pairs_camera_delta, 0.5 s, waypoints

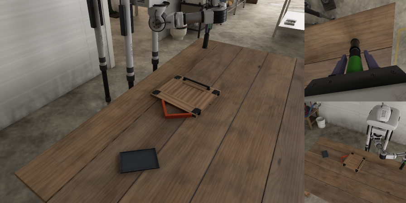R 440 -567 1632, 0 80 60, 55 -50 67, 52. Base. Camera 672, 0 -80 -60

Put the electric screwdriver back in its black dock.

position x=+0 y=-31 z=-23 rotation rx=+0.1 ry=+0.0 rz=+0.0 | base forward=+0 left=+0 turn_left=+0.0
